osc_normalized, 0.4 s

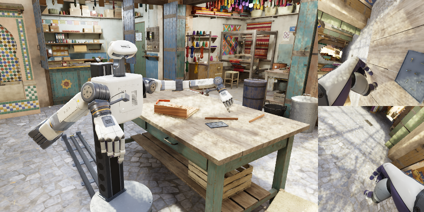R 561 -460 252, 0 0 -100, 97 -26 0, 21, tips 15 22 125, 15 72 125, 7 43 75, -10 40 66, -21 39 59. L 494 630 133, 36 23 -91, -55 84 0, 13, tips 15 -27 124, 15 -66 126, 7 -43 74, -10 -40 66, -21 -39 60. Base. Camera 1076 -859 609, -61 74 -28, 77 64 -1

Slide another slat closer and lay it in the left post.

[0.000, 0.000, 0.000, 0.000, 0.000, 0.000, 0.57, 0.000, 0.000, 0.000, 0.000, 0.000, 0.000, 0.000, 0.000, 0.000, 0.000, 0.000, 0.000, 0.000, 0.000, 0.000, -0.023, 0.024, -0.013, -0.009, 0.010, 0.085, 0.72, 0.000, 0.000, 0.000, 0.001, -0.008, 0.000, 0.000, 0.000, 0.000, 0.000, 0.000, 0.000, 0.000, 0.000, 0.000, 0.000, 0.000, 0.000]
